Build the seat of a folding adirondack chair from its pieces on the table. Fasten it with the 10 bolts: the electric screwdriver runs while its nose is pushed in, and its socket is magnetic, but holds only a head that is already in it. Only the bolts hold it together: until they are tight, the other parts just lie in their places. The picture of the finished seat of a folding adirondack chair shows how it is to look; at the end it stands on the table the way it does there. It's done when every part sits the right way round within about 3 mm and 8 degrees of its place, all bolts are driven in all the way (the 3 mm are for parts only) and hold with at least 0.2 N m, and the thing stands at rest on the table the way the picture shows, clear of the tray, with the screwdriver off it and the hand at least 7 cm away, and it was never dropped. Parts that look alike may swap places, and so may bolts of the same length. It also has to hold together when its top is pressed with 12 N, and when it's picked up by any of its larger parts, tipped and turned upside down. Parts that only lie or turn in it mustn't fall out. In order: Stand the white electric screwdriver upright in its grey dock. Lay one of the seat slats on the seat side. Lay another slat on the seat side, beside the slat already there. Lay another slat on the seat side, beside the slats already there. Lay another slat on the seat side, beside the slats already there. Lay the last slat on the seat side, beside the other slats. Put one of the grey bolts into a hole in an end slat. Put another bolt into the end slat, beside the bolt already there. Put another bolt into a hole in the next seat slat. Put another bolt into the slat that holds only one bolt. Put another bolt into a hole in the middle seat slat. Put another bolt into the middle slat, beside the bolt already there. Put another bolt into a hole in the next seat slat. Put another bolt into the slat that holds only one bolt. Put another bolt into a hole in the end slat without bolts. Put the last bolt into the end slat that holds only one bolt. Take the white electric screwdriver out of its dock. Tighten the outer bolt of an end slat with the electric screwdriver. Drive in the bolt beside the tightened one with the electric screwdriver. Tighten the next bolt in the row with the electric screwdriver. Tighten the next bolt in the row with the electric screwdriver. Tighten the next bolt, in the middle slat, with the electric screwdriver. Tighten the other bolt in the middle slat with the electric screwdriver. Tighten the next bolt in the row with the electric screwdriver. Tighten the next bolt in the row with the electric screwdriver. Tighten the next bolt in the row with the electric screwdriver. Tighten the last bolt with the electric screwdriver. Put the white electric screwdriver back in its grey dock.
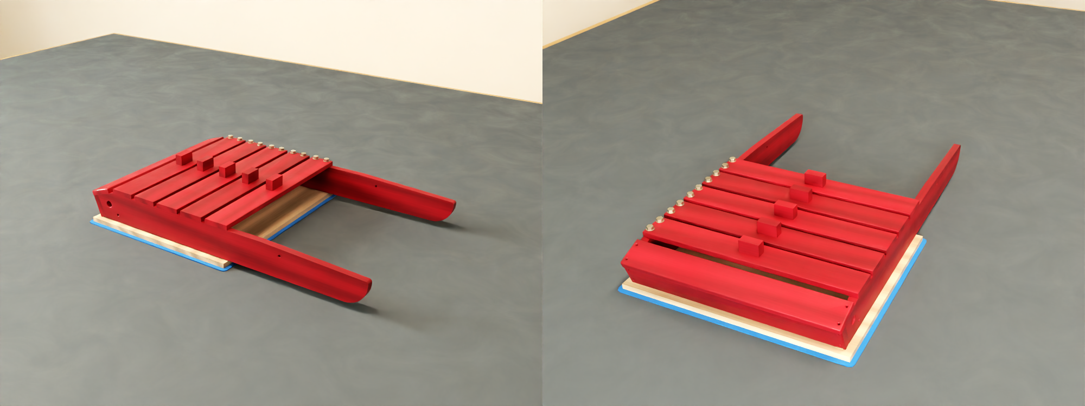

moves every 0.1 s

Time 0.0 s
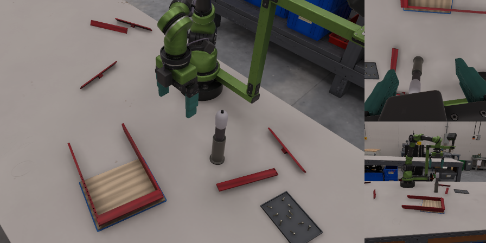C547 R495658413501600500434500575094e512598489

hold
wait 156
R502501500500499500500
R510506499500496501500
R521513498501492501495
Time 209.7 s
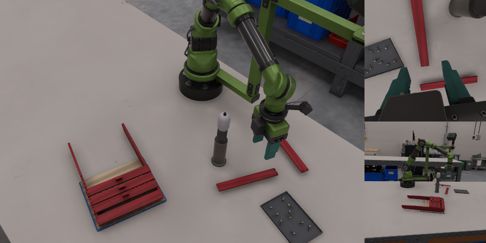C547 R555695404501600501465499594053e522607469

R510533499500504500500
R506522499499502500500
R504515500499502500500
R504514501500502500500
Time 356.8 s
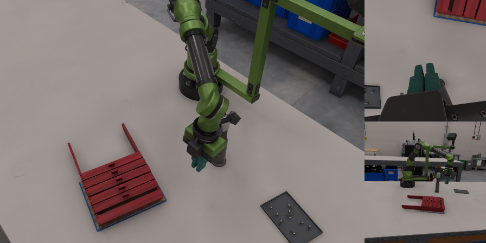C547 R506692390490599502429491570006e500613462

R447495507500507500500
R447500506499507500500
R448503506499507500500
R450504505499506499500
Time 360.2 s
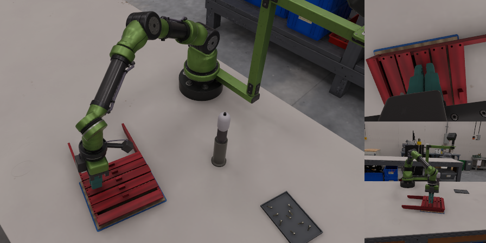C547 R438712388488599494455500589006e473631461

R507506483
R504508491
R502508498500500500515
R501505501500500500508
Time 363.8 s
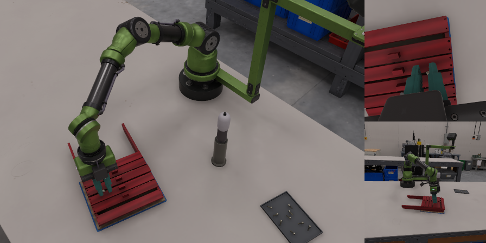C547 R444712384507599487411500455014e465638463

R499504501
R498506501
R498506500
R498505499
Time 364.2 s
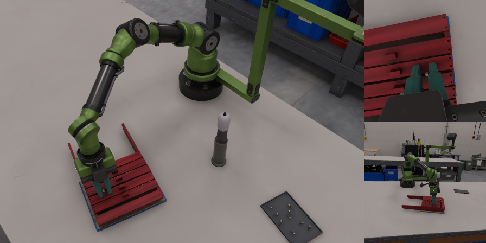C547 R444715384507599488411500455014e464639463

R500503500
R501502500
R501502500
hold
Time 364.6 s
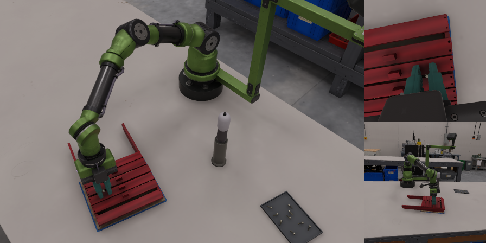C547 R444716384506599487411500455014e464639463

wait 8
R500500500500500500486
hold
hold
hold
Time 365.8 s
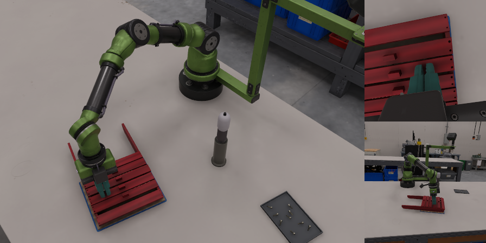C547 R444716384507599488411500455005e464639463

hold
hold
R500499500
R500496500
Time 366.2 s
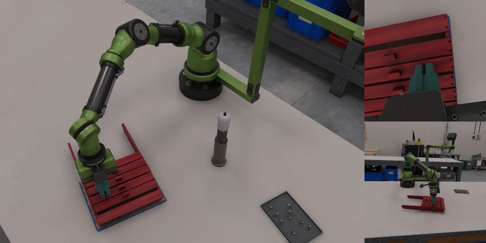C547 R444715384507599488411500455005e464639463

R499493500
R499491500e499499501
R500490500
R500490500
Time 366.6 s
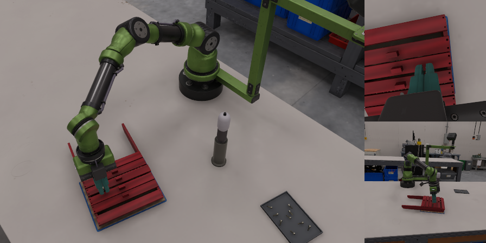C547 R444712384507599488411500455005e464638463

R499492501
R491496507
R482499514
R477499517
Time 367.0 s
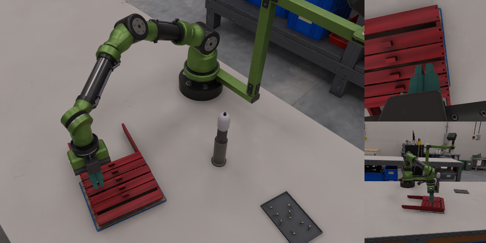C547 R439710388507599487411500455005e463637466

R475498517
R474498518
R476500517
R483503513
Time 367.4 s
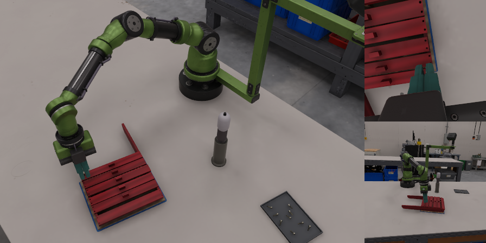C547 R428709395507599487411500455005e460637470

R490505509
R496504504
hold
hold
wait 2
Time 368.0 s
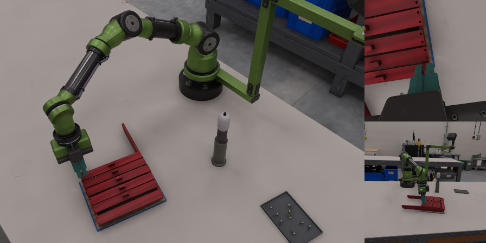C547 R427711397507599487411500455005e459638471

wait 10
R499501500502500501500
R497503501507500504500
R496504501511500506500
R497503501508500504500
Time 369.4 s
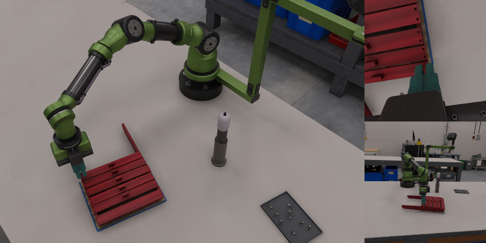C547 R426712397502600496411500455005e461639466

R499503500
hold
R500502500
hold
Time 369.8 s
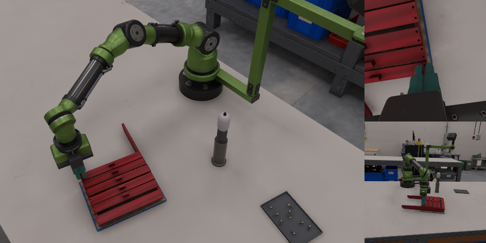C547 R425713397501600499411500455005e462641465

R500501500
R500501499
R500502500
hold
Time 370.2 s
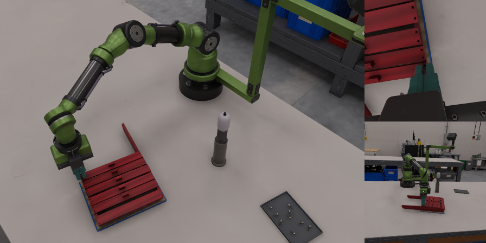C547 R425713397501600499411500454005e461641465

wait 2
R499500500
hold
R500500500
R501500500
hold
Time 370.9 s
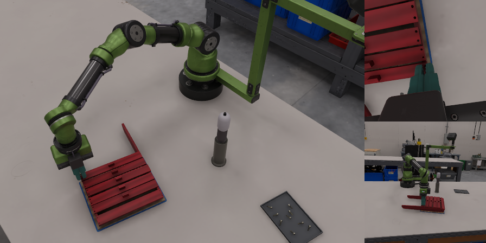C547 R425713397501600499411500455005e461641465

R501501500
R500502501
R500502501
R499502500
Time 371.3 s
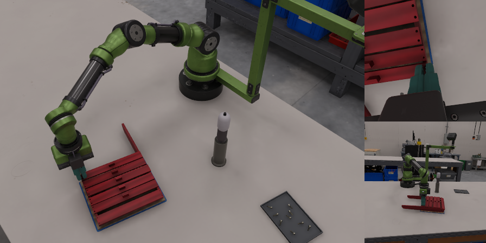C547 R425714398501600499411500455005e461641465

R499502500
R499502500
R500502500
hold
hold
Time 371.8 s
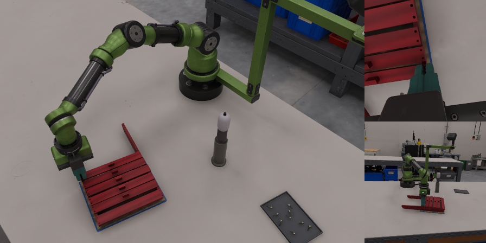C547 R425715398501600499411500455005e461641465

hold
R500502499
R501502499
hold
R502502500
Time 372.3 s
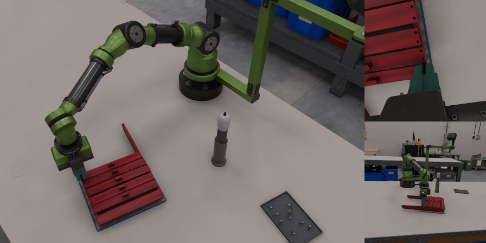C547 R425715397500600499411500455005e461641465

hold
hold
R501502501
hold
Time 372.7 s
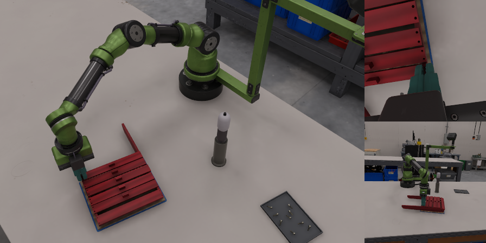C547 R425715397500600499411500454005e461641465

R499502501
hold
R498502500
R499501499
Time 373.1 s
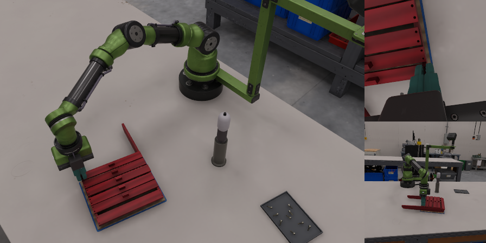C547 R425715398501600499411500455005e461641465

hold
hold
R500501499
hold
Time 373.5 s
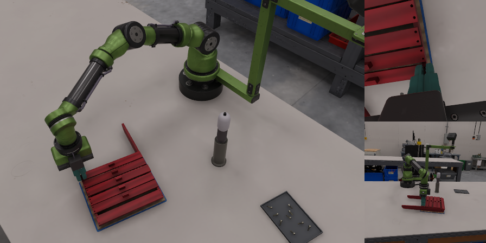C547 R425715397501600499411500455005e461641465

R501501500
hold
hold
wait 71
R500501500500500500515
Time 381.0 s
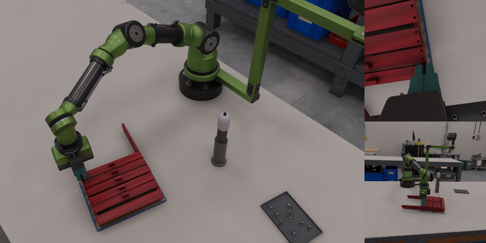C547 R425715398500600499411500454005e461641465

R500501500500500500506
hold
hold
R500499500
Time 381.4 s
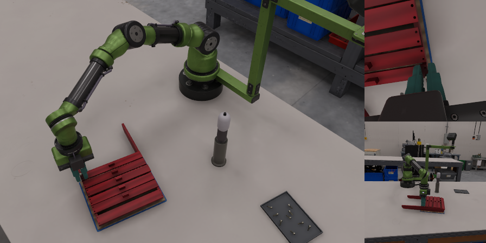C547 R425715398500600499411500454011e461641465

R500495500
R501489500500501500500
R504482499500502500500
R514481498500507500500
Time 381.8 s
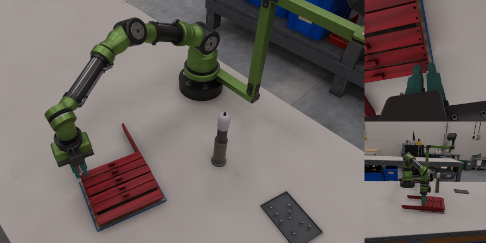C547 R427710397500600499410500457011e462639465

R533487497501517500500e510481504
R548493496502525499500
R552499495502529499500
R551502495502529500500
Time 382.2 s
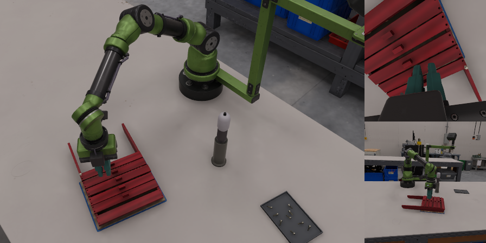C547 R446707395501600501400501492011e468630466

R551502495502529500500
R550500495502530500500
R550500495502530501500
R551501495502529501500
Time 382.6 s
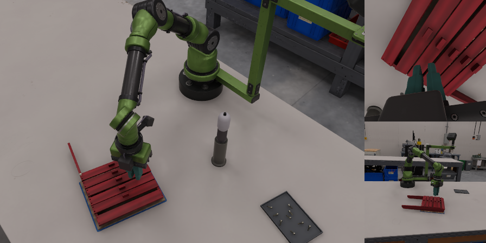C547 R468708393501600504407499535011e477624463

R553502494502529501500
R552502494502530502500e521495490
R552502494501529503500
R551503494501529503500
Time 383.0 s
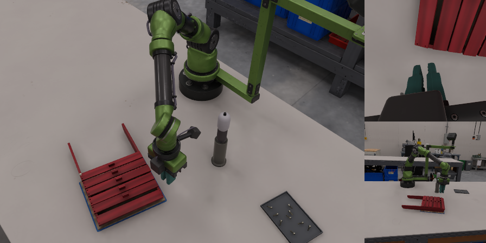C547 R491709391499600506430495571011e487621459

R551503495501529502500
R551502496501529502500
R551502495501529503500
R551502494500529504500
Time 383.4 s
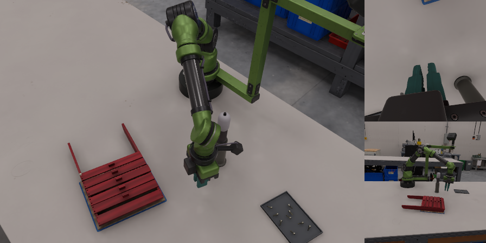C547 R513710388498600509467491594011e499621454

R553501493500529504500
R553502493500529504500
R552504493499529504500
R551505493499529504500
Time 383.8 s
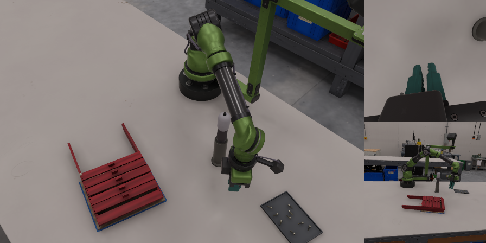C547 R536711385496599510510491599011e513625449

R551506493499529504500
R551506493498529505500e532519489
R552505494498529505500e529523489
R551506494498528504500e526528488
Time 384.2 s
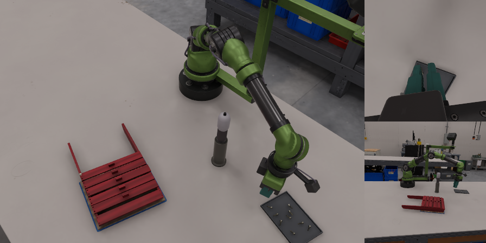C547 R558713382493599511551494586011e527633443

R547508495497527504500e524530489
R538511497497523504500e520529491
R521516498499513502500
R508516499e500515494
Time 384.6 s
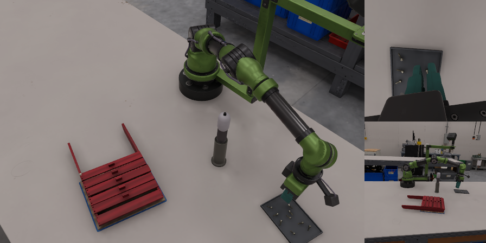C547 R571719381491599511572499569011e536645439

R502509499
hold
R500500500
hold
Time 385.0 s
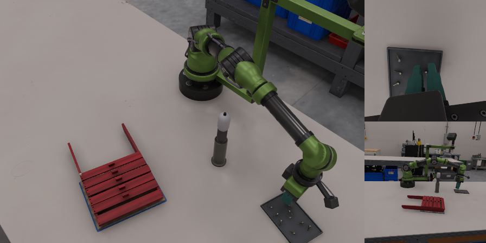C547 R572720381491599511572499569011e535647438

hold
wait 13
R500501500
R499506500499501500500
R499510500499503500500
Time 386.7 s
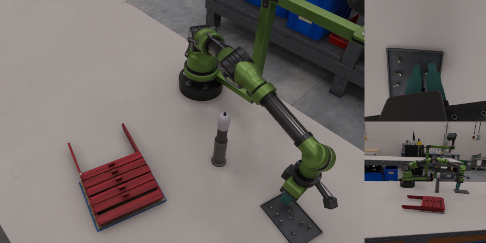C547 R572722381492599510573499569011e535647438

R500510500500503500500e497508496
R500508500
R500506500500501500500
R500505501
